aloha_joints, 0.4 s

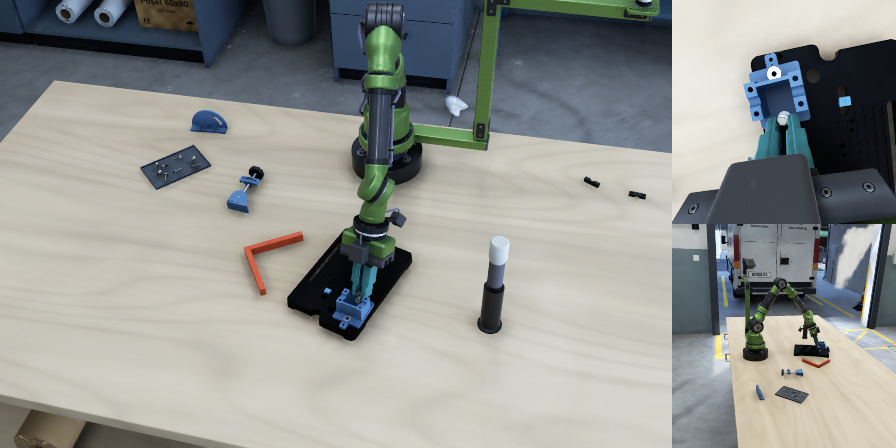R joints -12 27 -4 115 -22 23 35, 451 48 53, 35 -7 -93, -29 -96 -4, 11. Camera 1487 334 1287, -68 -22 -70, -26 97 -5
[-0.216, 0.465, -0.062, 1.999, -0.382, 0.401, 0.618, 0.11]

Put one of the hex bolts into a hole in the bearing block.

[-0.223, 0.465, -0.072, 2.013, -0.378, 0.368, 0.636, 0.00]
